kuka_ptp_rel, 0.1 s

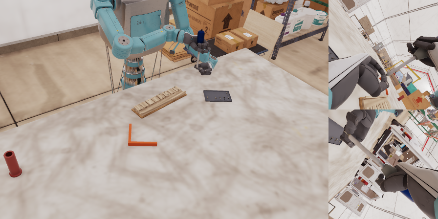R joints 75 11 -90 108 -19 -63 -3, 540 104 288, 100 -5 -4, 5 100 -1, 0, tips 37 63 103, 20 34 73, 6 33 72. L joints 13 13 -5 79 122 -58 -9, 482 107 142, -10 -97 24, -100 10 -2, 0, tips 17 -39 106, 19 -52 108, 7 -44 70. Torso joints 291. Base. Camera 1548 -922 1060, -61 47 -64, 57 82 6

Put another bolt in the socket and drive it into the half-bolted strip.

L: PTP_REL {A1 0.10, A2 -0.15, A3 0.07, A4 -0.63, A5 0.09, A6 -0.33, A7 -0.47}
